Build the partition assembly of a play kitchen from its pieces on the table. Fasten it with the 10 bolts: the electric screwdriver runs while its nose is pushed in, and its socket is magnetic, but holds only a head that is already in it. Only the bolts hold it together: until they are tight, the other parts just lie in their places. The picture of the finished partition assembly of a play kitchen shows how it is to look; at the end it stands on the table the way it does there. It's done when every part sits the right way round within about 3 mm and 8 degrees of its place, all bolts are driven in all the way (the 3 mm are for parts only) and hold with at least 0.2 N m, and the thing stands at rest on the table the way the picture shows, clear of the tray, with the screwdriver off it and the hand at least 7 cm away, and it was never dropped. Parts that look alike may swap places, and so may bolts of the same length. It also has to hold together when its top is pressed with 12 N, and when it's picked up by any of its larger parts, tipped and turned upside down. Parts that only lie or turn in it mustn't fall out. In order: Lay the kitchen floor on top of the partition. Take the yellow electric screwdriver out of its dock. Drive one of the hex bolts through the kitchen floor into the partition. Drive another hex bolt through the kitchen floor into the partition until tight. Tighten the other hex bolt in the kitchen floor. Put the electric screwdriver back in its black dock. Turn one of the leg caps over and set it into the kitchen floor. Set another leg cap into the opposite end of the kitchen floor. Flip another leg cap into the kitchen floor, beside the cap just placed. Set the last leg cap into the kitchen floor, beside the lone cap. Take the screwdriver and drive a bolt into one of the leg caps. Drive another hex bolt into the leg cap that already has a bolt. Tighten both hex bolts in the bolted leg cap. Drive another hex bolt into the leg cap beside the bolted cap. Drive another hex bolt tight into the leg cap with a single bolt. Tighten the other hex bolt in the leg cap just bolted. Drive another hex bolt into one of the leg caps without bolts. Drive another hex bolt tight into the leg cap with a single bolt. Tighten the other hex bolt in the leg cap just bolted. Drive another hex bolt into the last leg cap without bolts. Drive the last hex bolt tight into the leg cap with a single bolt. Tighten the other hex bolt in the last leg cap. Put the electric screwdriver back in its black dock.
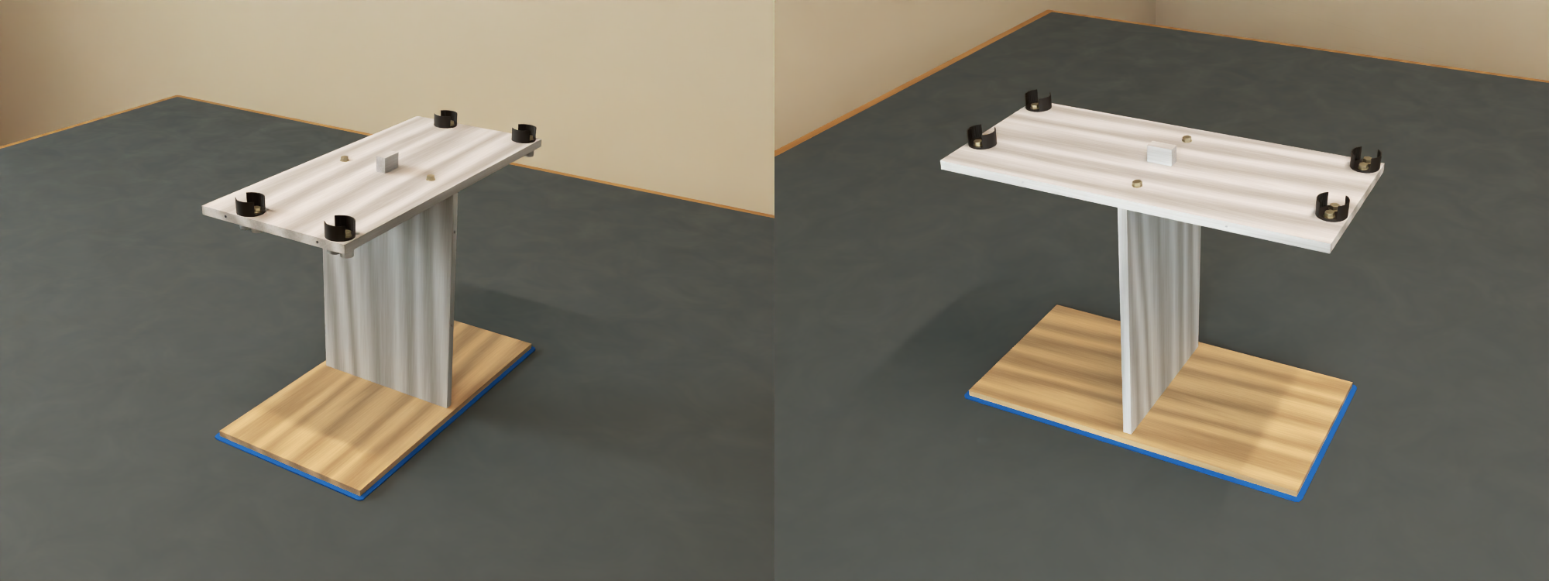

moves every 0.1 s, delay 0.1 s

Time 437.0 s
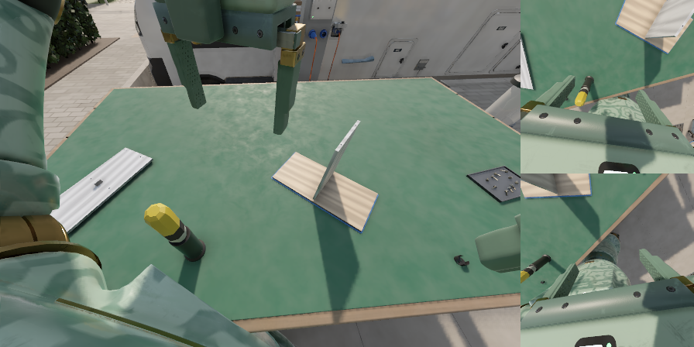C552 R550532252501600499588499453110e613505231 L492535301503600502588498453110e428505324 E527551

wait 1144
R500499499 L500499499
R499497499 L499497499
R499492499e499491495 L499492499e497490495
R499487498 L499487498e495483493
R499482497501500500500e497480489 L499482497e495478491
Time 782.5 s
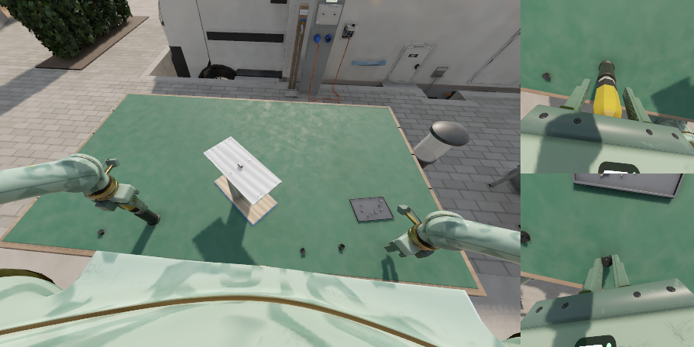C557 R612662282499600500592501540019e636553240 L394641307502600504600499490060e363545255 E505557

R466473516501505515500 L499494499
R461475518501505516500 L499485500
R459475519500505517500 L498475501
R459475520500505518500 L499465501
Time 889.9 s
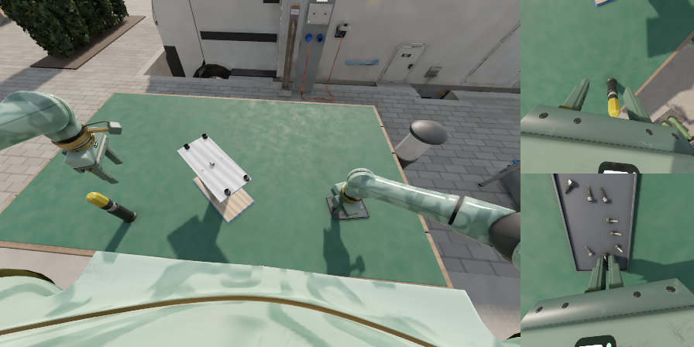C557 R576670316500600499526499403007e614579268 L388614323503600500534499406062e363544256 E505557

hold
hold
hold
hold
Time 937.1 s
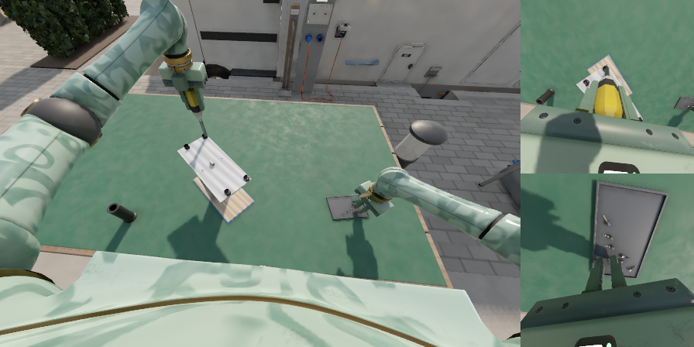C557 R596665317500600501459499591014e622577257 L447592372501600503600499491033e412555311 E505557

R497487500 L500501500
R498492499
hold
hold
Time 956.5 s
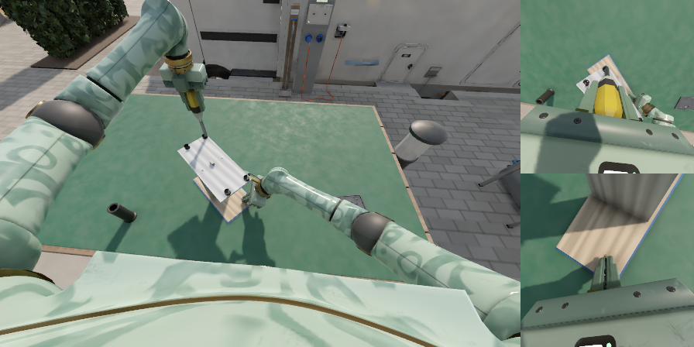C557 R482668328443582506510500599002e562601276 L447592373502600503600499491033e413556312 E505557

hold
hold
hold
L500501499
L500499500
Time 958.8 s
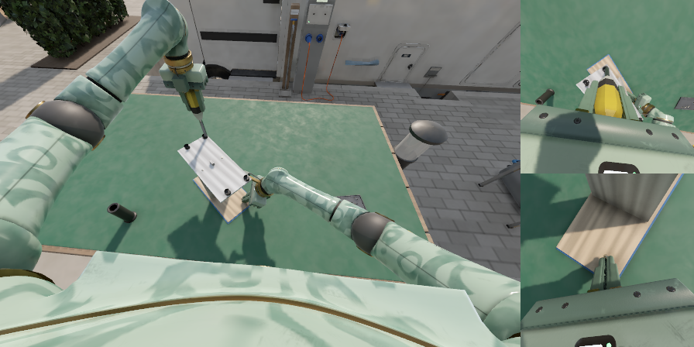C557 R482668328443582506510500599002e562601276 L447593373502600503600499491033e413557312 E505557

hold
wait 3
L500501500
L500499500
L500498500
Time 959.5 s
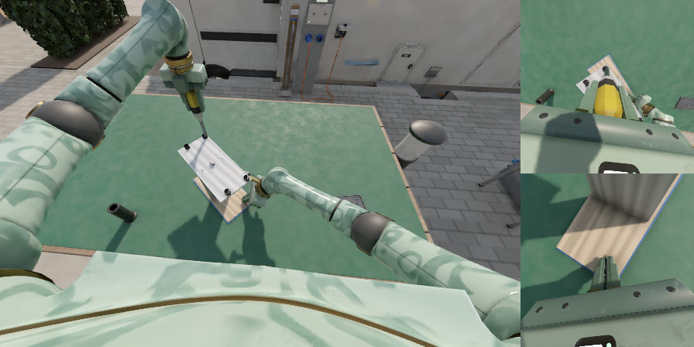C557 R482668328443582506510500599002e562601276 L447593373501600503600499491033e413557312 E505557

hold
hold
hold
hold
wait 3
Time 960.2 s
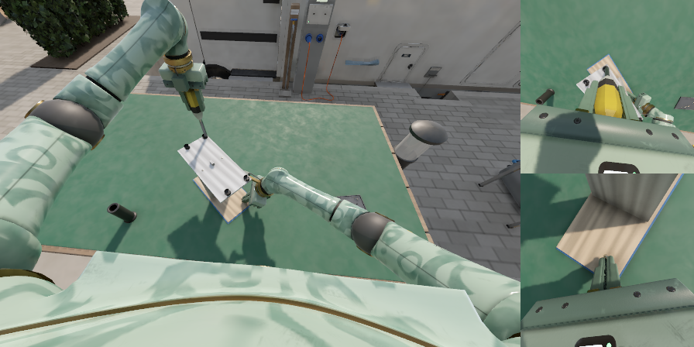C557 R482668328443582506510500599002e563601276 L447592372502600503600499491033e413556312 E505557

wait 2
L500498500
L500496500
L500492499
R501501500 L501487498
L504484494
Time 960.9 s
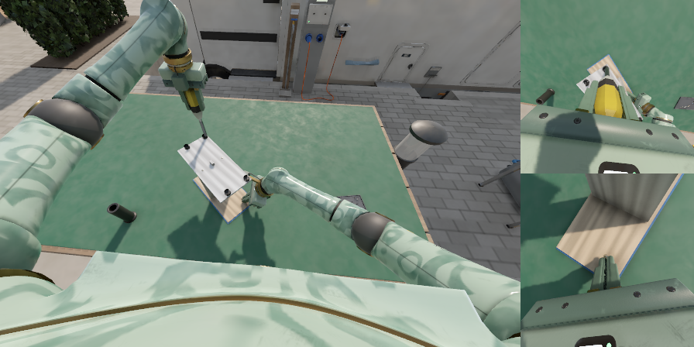C557 R482668328443582506510500599002e563601276 L447591372502600503600499491033e412555312 E505557

L508482489500500499500
R502500500 L516484482500500498500
R503497500 L524488476500500497500
R507489498500500501500 L530491470499500496500
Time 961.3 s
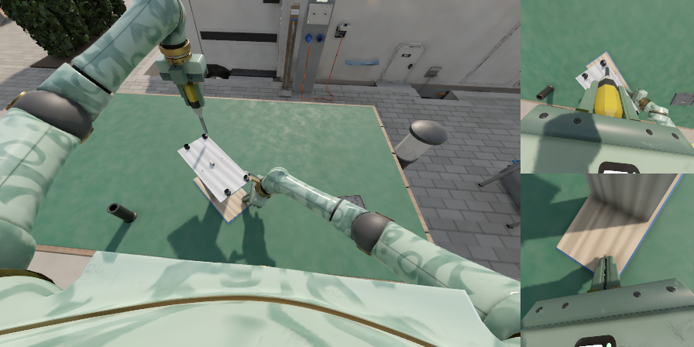C557 R483668328443582506510500599002e563601276 L451585368503600504600498491033e410552311 E505557

R511480497500500503500 L532494465499500496500e495501498
R514472494501500507500 L534495462499500496500
R516465492501500510500 L535495462499500496500
R518460490501500514500 L535493462499500495500
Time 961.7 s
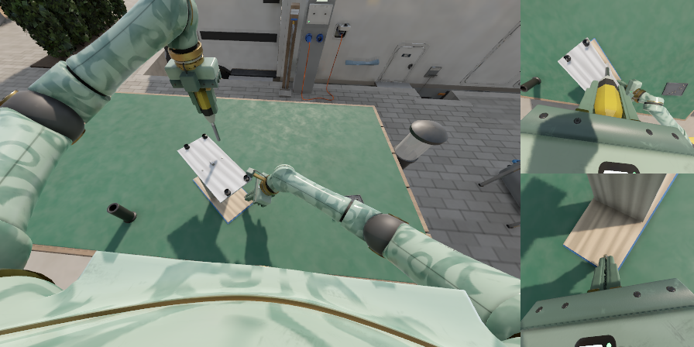C557 R488659326438578507511499599002e575601273 L465582353509600504599492491033e408551310 E505557

R518457488501499516500 L534492461499501495500
R519455487501499518500 L533492461499501496500e507499503
R519455488501499518500 L532494461498500496500
R520455489501500518500 L533494461498500496500
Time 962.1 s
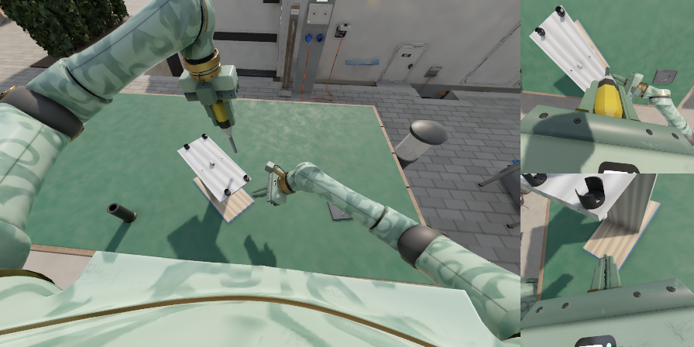C557 R494643322425565508511500599002e588600268 L478580339514599503599486490033e409550311 E505557

R520455489501500518500 L534492460499500496500
R519457489501500517500 L532492463500500496500e516498506
R517461490502499516500 L528493468499500496500
R512470492501499512500 L521495477499500497500
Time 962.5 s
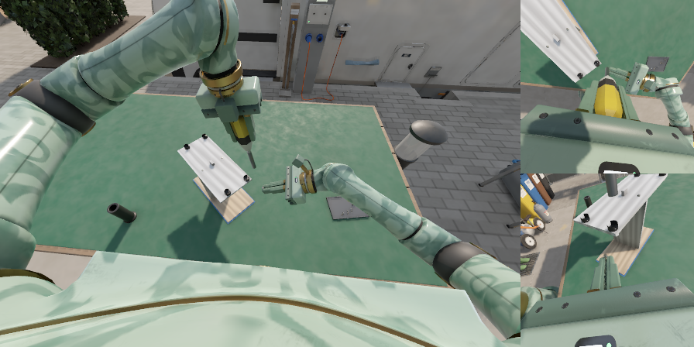C557 R504623317410543509511501599002e602598257 L493577322520598503598480490033e416549314 E505557

R508479495501500508500 L514496486499500498500
R504489498500500505500 L508497493
hold
hold
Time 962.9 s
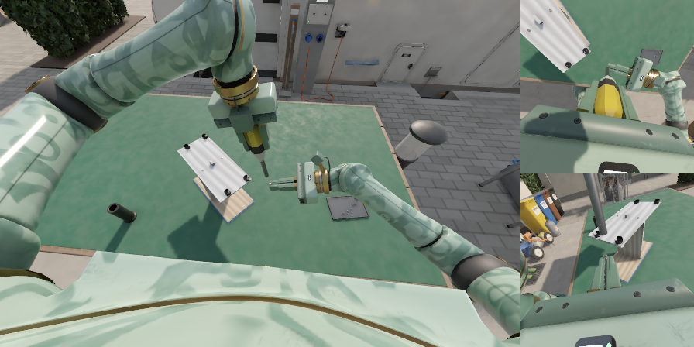C557 R507616316406534510510501599002e604597255 L498576317522597501597478491033e419548315 E505557

hold
R500499499
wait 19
L501500499
L502503498
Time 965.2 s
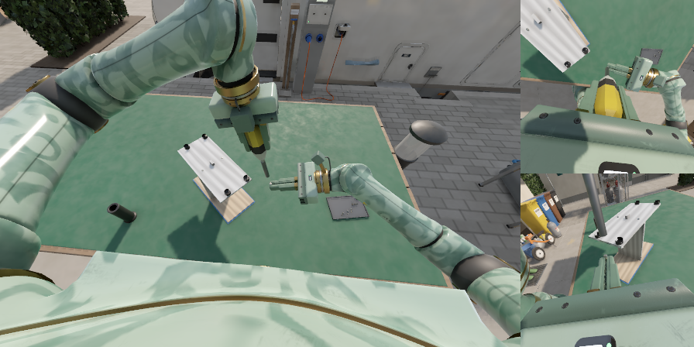C557 R507616315406533509510501599002e604597254 L498576317522597501597478491033e419548315 E505557

L502507497
L502510496
L503511496
L503510496e503513498
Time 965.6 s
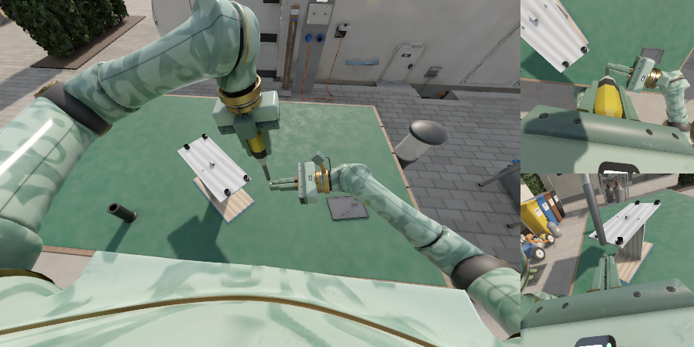C557 R507616315406533509510501599002e604597254 L499580316522597501597478491033e420551315 E505557

L503508497
L502504498
L501503499
L500502500
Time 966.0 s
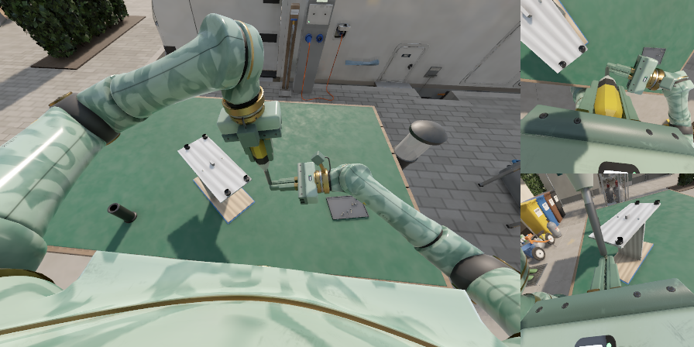C557 R507616316406533509510501599002e604597254 L500584315522597501597478491033e421555314 E505557

L500502500
L500502500
L500502501
L500503501
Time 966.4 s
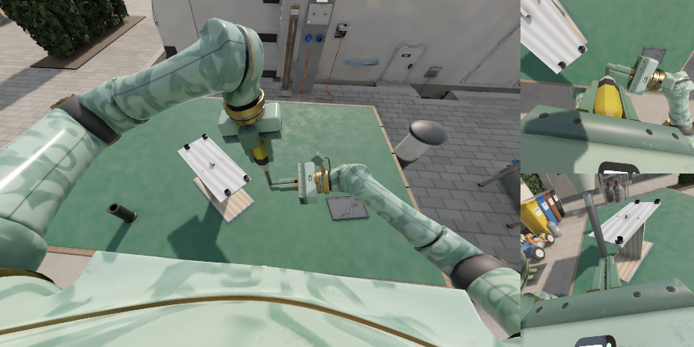C557 R507617316406534509510501599002e604597254 L500585315523597501597478491033e421556314 E505557

L501503500
L501503499
L501503499
L501504499
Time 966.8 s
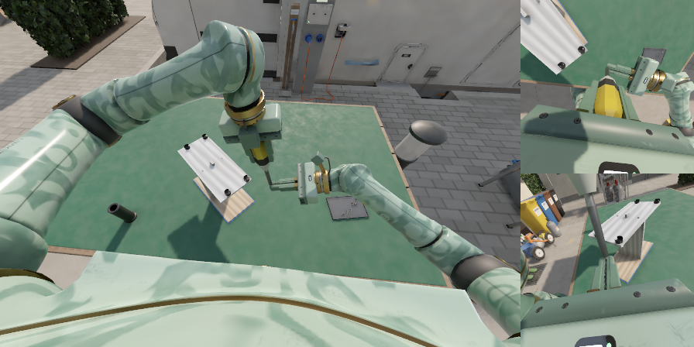C557 R507617316406534509510501599001e604597254 L501585316522597501597478491033e421556314 E505557

hold
L501502499
hold
L500502498
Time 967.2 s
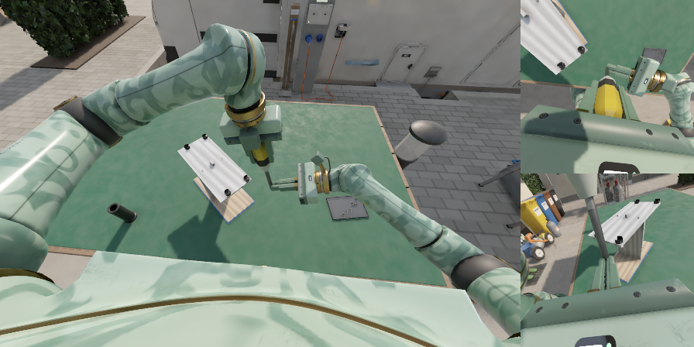C557 R507617316406534509510501599001e604597254 L501586315522598501597478491033e421557314 E505557

hold
R499497500 L500501500
L500499500
L501497500
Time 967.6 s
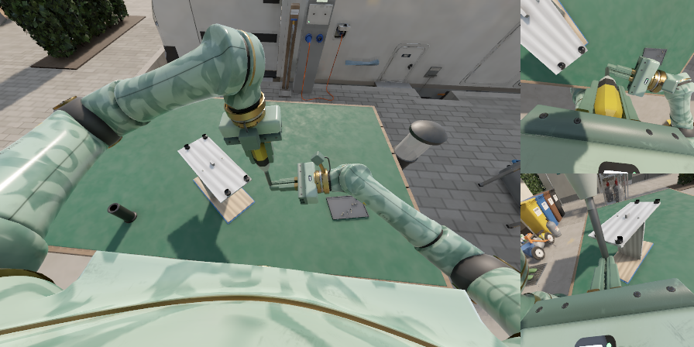C557 R507616316406534509510501599002e604597255 L501586316522598501597478491033e421556314 E505557

L501498499
hold
L500500499
hold
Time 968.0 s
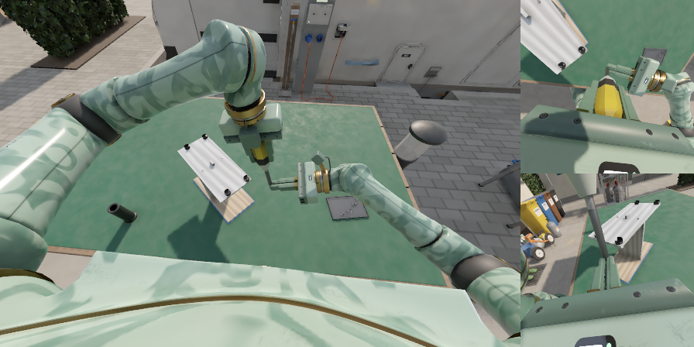C557 R507616316406533509510501599002e604597255 L501585316522598501597478491033e421555314 E505557

hold
L501500499
hold
hold
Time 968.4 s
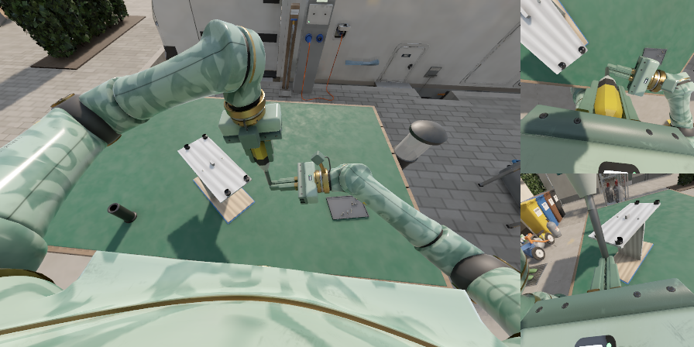C557 R507616316406533509510501599002e604597255 L501585316522598501597478491033e421555314 E505557

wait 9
R499499499500500500514
R499499499500500500508 L500499499
hold
hold
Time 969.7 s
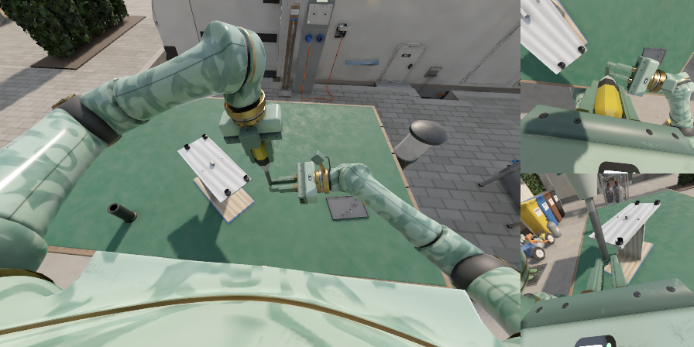C557 R507616316406533509510501599010e604597255 L501585315522597501597478491033e421556314 E505557

R500501500500500500497
L500497500
R502500499 L498494501
R504499499500500500495 L496490502
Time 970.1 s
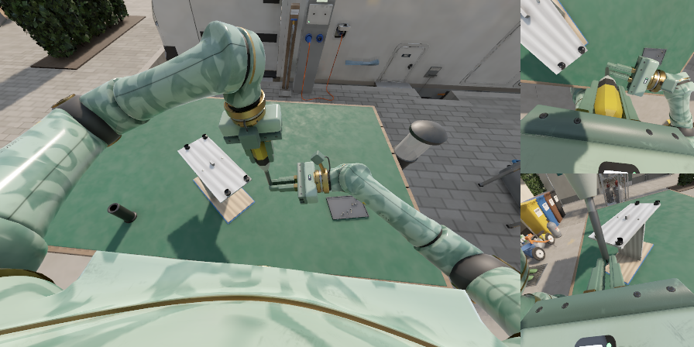C557 R507616316406533509510501599009e604597255 L501585316522597501597478491033e421556314 E505557

R510500499500500499509 L491487506
R517500500501500498500 L484486514501500502500
R524503501501499495500 L478490522501500502500
R532509502501499491500 L472495530501500503500e483498496
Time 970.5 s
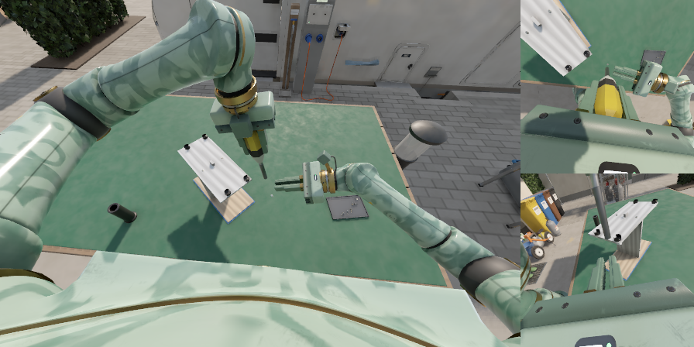C557 R514616316407536509510500600008e608595253 L495580321521598502597479490033e416551314 E505557

R539515503501499486500 L467499535500500504500
R544521503502498482500 L464501537500500504500
R548525503502497480500 L463500538501500504500
R549528503502497479500 L463500538501500504500e489500495
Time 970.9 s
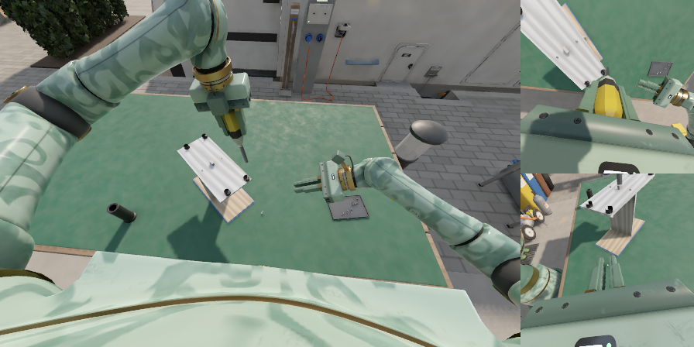C557 R529622317416554509508496600008e614589253 L482580334517599501598484490033e411551312 E505557

R548527504502497479500 L463499538501500505500
R547527505502496478500 L463501536501500505500
R546526506501496478500 L464502537501500504500
R547526505501496479500 L465502538501500504500
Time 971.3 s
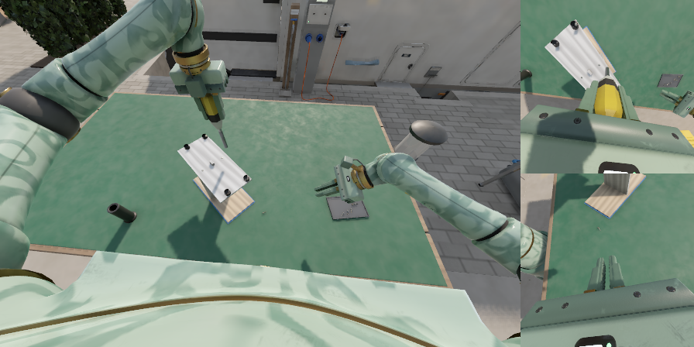C557 R549634319436576507501492600008e620582253 L466581350510599502599490490033e407550310 E505557

R548525505501496479500 L465503538501500504500e506503502
R550524505501496478500 L466503536502500505500
R550523506500496478500 L470504532
R549522505500496479500 L475504528501500503500
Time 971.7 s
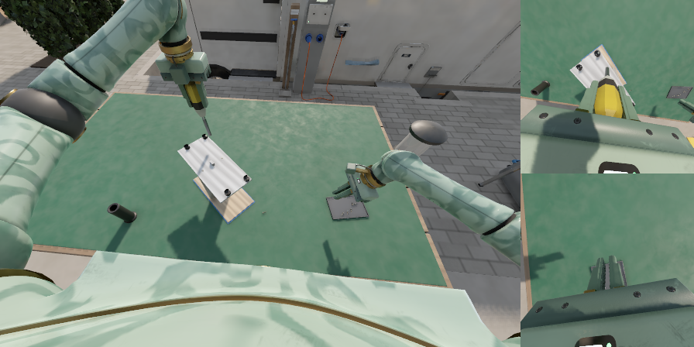C557 R569645321461592504492492599008e621579255 L452583365505600502599496490033e408551311 E505557

R548521504499496479500 L482504520501500503500
R547521503499496480500 L490503511
R540521501499496482500 L496502504
R531519501500497486500 L499500501
